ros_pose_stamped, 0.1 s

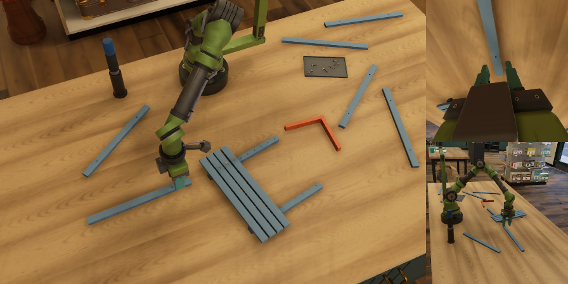R 372 -233 47, 0 0 -100, -100 -4 0, 38. Camera 1026 -385 1171, -53 22 -82, 38 92 -1
pose: {position: {x: 0.3725, y: -0.2325, z: 0.0471}, orientation: {x: 0.720, y: -0.694, z: 0.000, w: 0.000}}
gripper: {position: 0.0378}

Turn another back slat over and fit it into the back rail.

pose: {position: {x: 0.3728, y: -0.2370, z: 0.0460}, orientation: {x: 0.720, y: -0.694, z: 0.000, w: 0.000}}
